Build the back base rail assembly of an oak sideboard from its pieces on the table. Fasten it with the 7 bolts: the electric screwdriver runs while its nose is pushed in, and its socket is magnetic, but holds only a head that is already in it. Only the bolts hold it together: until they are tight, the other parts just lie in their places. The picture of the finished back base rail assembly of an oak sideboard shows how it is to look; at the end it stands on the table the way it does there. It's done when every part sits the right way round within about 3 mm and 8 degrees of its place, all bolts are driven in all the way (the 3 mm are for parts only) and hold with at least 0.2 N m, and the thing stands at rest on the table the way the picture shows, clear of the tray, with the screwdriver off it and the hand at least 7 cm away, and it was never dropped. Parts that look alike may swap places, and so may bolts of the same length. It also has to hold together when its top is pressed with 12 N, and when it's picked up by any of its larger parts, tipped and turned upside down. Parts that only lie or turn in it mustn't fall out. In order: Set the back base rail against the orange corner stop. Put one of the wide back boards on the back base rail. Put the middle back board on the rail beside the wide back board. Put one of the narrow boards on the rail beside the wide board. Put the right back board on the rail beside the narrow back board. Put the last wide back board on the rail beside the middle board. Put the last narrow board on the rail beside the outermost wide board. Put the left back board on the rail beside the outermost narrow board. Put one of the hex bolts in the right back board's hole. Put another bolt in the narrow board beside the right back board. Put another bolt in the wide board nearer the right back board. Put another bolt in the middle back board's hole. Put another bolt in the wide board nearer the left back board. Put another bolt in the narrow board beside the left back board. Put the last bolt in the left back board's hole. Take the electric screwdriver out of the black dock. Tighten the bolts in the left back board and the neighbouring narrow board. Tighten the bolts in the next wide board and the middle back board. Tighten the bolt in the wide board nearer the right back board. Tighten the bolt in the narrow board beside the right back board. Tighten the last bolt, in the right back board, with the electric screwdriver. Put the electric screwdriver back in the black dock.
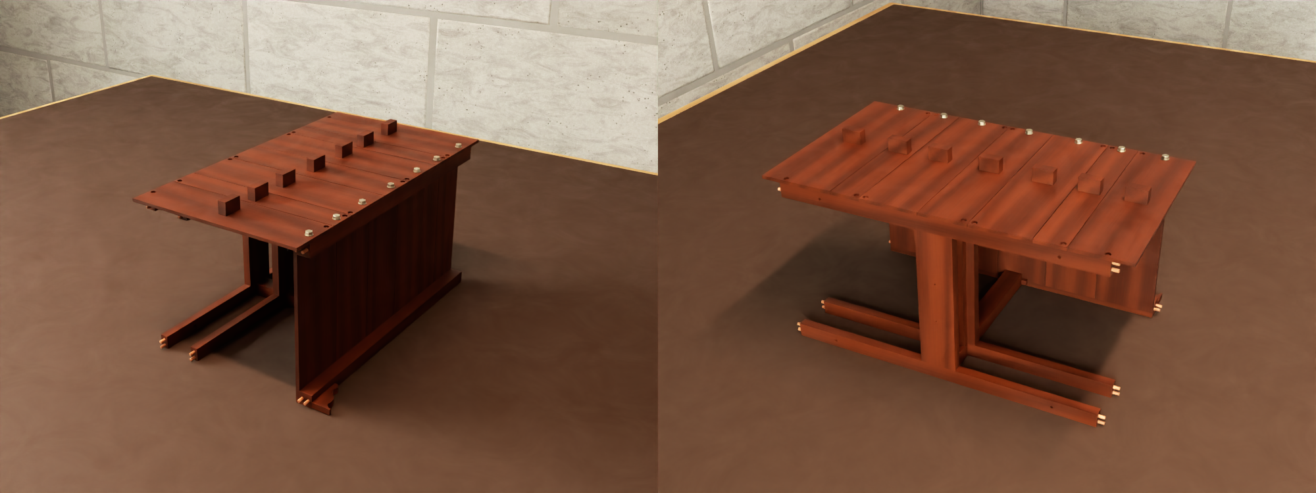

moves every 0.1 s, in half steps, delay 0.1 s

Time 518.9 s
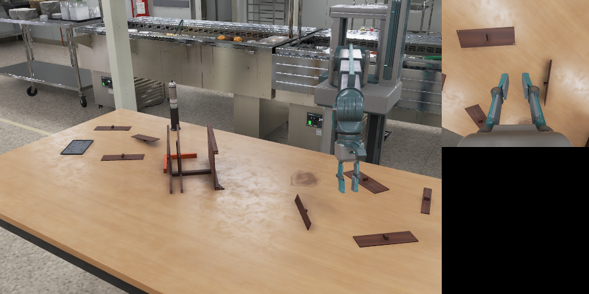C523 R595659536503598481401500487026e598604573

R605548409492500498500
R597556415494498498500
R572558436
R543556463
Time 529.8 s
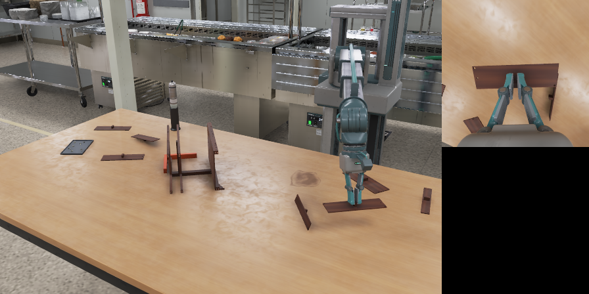C523 R595663533504597476401501486007e598609570

R390438573
R388440573
R386440572
R384442573
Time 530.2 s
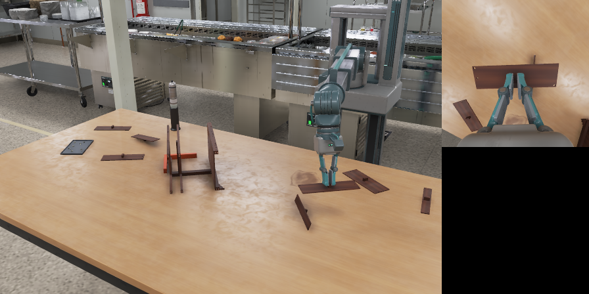C523 R577654544504597476401501486007e583601581

R381444575
R381448577
R382452577
R380458579
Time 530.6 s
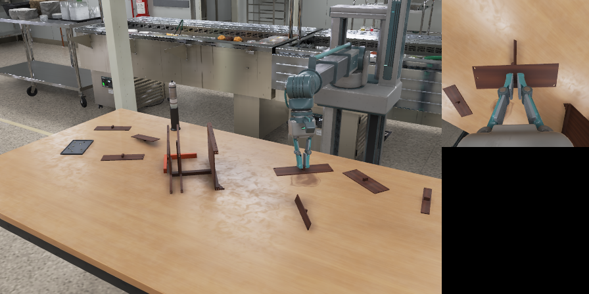C523 R560645555504597476401501486007e567593591

R376462579
R376466579
R376474579500502500500
R378482580
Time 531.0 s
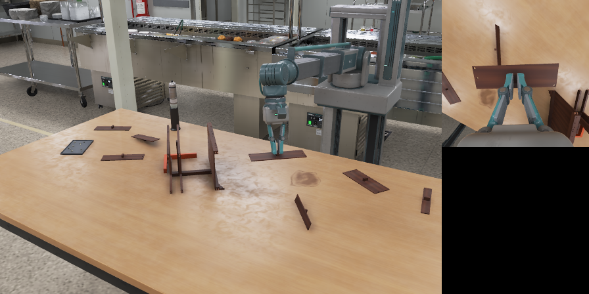C523 R541639567504597477401501486007e550587602

R377486582
R376490584
R376494584
R376496584
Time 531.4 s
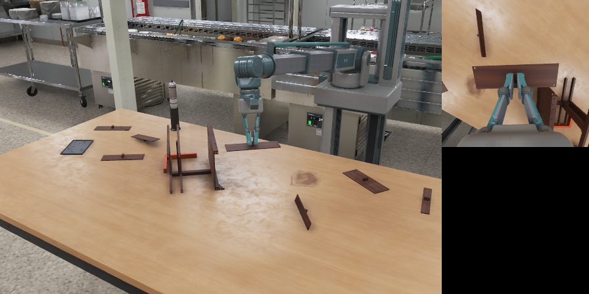C523 R522636579504597476401501487007e534585613

R376498584
R374496583
R373498583
R371500580
